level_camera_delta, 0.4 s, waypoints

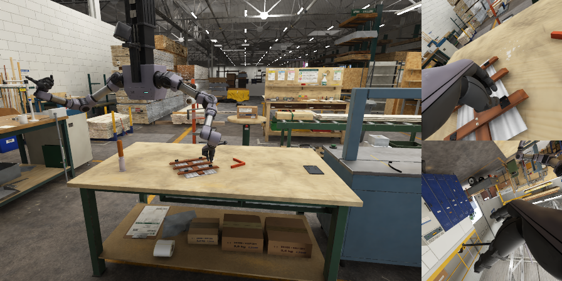R -1039 7 1438, 5 -40 -92, 96 27 -7, 96, tips 15 -12 123, 26 102 126, 5 106 125, -16 106 122, -40 103 103. L -4 547 1531, -1 100 7, 39 6 -92, 11, tips 15 -34 124, 22 -60 125, 5 -60 125, -11 -40 66, -27 -38 60. Base. Camera 1384, 0 26 97, 100 0 0

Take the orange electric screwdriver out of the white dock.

R500500500t500500500i501503499m500500500r500500500l500499500 L496477498500500500501t500500500i500500500m500500500r500500499l500500499 B500500500
